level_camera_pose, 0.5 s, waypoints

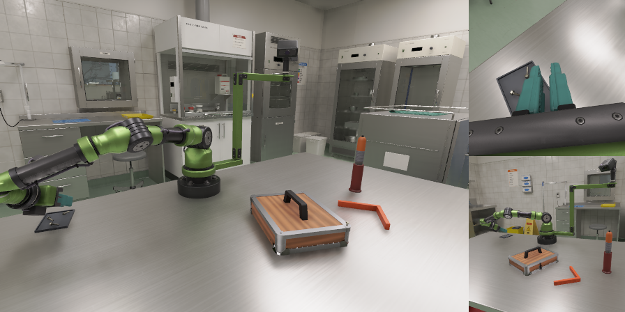R -493 316 677, 7 52 85, 100 -8 -3, 13. Camera 386, 0 25 97, 100 -1 0
R377579419507552585600492497013

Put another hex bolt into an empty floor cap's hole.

R368586425504547588600500495013
